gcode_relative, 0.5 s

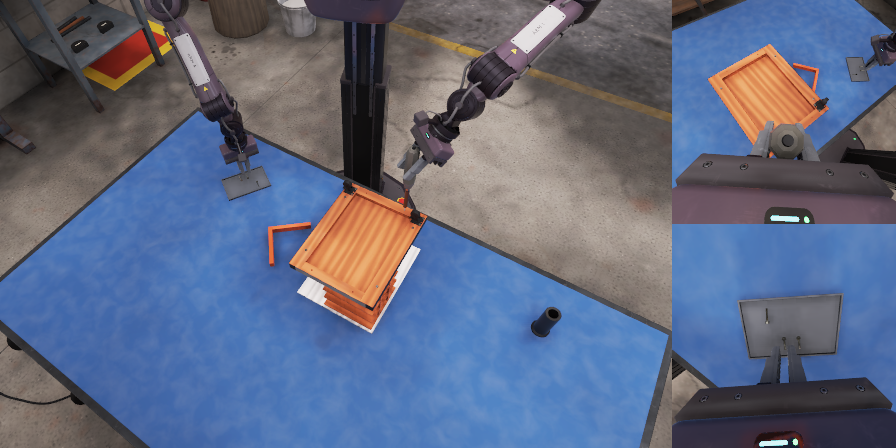R 304 -327 38, 0 0 -100, 62 -78 0, 10. L 464 211 340, 29 -51 -81, -87 -50 0, 29. Base. Camera 1208 247 1186, -54 -16 -83, -23 97 -4

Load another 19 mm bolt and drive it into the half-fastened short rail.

T1 G91 G1 X0.0 Y0.0 Z0.0 A0.0 B0.0 C0.0 S9.9
T2 G91 G1 X-0.8 Y2.4 Z-0.8 A0.0 B0.0 C0.0 S0.1
